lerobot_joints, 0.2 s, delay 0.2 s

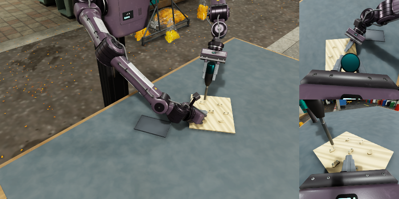R joints 73 17 -123 41 12 50 -102, 648 -13 24, 9 87 -49, 99 -10 0, 0. L joints 103 36 -112 91 -40 13 -92, 601 47 175, 26 -51 -82, -89 -45 0, 35. Torso joints 688. Base. Camera 1070 -746 772, -57 52 -64, 68 73 -1
{"right_j1.pos": 72.7, "right_j2.pos": 16.9, "right_j3.pos": -123.5, "right_j4.pos": 41.3, "right_j5.pos": 11.7, "right_j6.pos": 49.8, "right_j7.pos": -101.6, "right_grip.pos": 0, "left_j1.pos": 102.8, "left_j2.pos": 35.9, "left_j3.pos": -112.3, "left_j4.pos": 90.6, "left_j5.pos": -39.5, "left_j6.pos": 13.2, "left_j7.pos": -91.6, "left_grip.pos": 32, "t1.pos": 687.8, "forward.pos": 0.0, "left.pos": 0.0, "turn_left.pos": 0.0}

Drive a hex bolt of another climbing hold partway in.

{"right_j1.pos": 71.0, "right_j2.pos": 15.6, "right_j3.pos": -123.0, "right_j4.pos": 38.3, "right_j5.pos": 11.9, "right_j6.pos": 50.9, "right_j7.pos": -102.0, "right_grip.pos": 0, "left_j1.pos": 102.3, "left_j2.pos": 35.9, "left_j3.pos": -112.5, "left_j4.pos": 90.5, "left_j5.pos": -39.2, "left_j6.pos": 13.0, "left_j7.pos": -91.9, "left_grip.pos": 0, "t1.pos": 687.8, "forward.pos": 0.0, "left.pos": 0.0, "turn_left.pos": 0.0}
